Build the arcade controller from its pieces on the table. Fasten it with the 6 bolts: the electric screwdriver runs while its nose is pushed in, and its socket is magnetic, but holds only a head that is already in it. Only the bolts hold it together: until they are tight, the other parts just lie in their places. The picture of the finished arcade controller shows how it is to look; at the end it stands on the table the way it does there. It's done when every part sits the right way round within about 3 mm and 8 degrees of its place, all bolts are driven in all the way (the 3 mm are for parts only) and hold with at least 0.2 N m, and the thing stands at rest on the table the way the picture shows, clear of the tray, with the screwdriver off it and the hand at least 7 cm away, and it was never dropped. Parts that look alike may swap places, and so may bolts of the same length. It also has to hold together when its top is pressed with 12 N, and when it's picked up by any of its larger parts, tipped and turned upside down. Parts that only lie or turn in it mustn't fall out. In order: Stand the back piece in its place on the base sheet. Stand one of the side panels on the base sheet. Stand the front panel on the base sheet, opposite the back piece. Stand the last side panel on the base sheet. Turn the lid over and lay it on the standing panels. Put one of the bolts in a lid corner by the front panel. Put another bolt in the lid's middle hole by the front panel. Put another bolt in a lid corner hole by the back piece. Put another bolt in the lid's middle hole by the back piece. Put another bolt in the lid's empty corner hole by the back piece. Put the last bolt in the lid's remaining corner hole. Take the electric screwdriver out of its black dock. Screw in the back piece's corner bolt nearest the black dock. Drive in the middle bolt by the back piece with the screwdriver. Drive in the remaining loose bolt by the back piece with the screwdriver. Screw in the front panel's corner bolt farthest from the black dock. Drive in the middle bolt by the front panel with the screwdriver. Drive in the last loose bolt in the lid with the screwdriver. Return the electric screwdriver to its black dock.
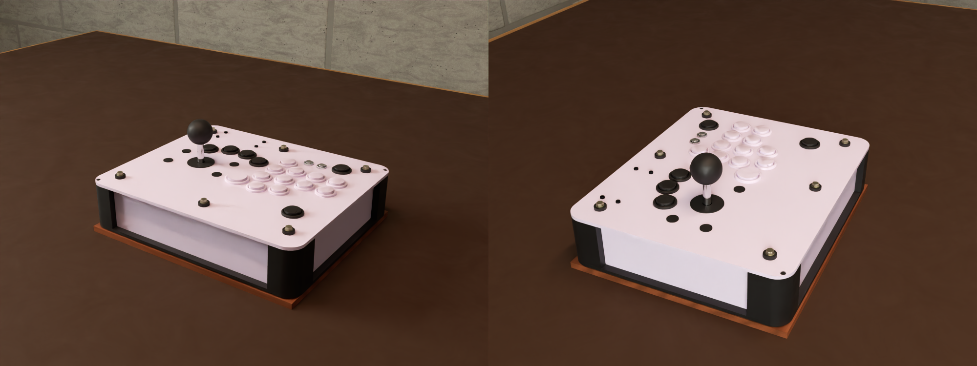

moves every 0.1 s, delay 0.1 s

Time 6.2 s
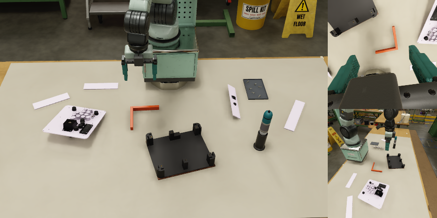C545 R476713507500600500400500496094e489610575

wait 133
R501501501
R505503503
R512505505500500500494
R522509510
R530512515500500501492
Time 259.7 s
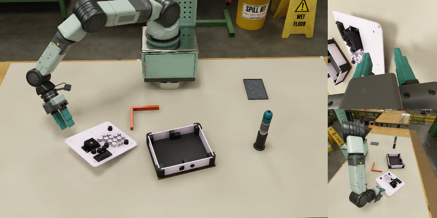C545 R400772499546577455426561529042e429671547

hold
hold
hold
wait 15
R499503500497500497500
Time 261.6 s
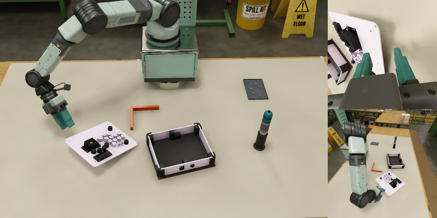C545 R400772500546578457427561531042e429672546

R499505500493499493500
R499509501488499487500
R500511500484500483500
R502514499482500481500
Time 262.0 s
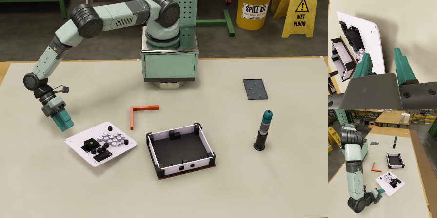C545 R399775500556565449435573523042e424678549

R504512496483500482500
R507510494487500486500
R510507491491500491500
R514505486
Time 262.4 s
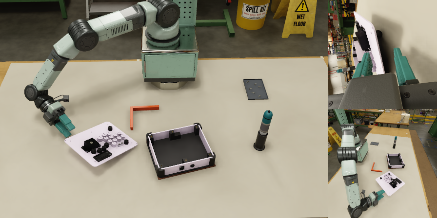C545 R402779497568538438455589504042e416701557

R517504484
R519503483
R519502484
R517503486
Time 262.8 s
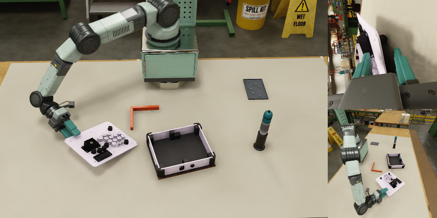C545 R409781491568537437455589503042e419700553

R516503487
R512503490
R508501492
R505501495
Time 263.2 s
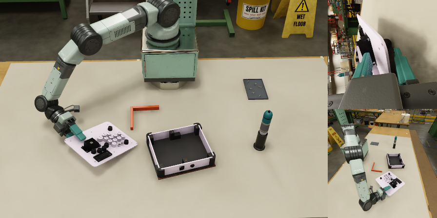C545 R415782486569537437455589503042e421699550

R503500497500500500460
R502500499500500500460
R501500499500500500460
R500500500500500500468
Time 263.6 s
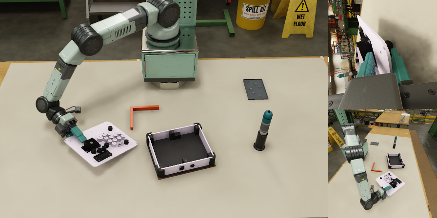C545 R416781485569536437456590503024e422699550

hold
hold
hold
hold
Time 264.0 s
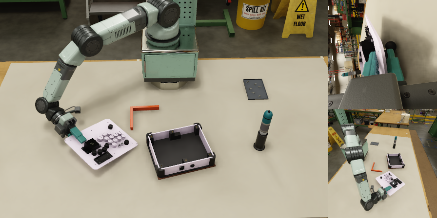C545 R416781485570533437459591502019e421700550

hold
hold
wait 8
R499503501
R501499499
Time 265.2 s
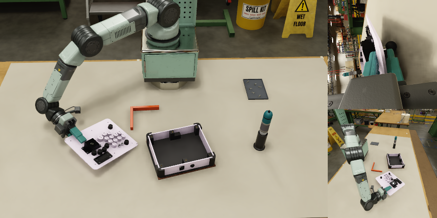C545 R416780485570532437460591502018e421701550

R503492497
R504486496e503474497
R505480495
R506475493
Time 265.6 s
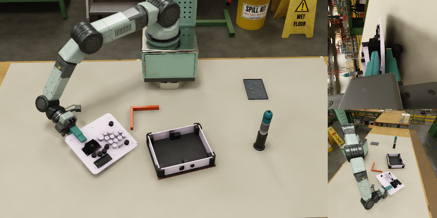C545 R418776483570534437458591503011e422692549

R506472492499500505500
R506468492498499506500
R506465494495498510500
R508460496493496512500
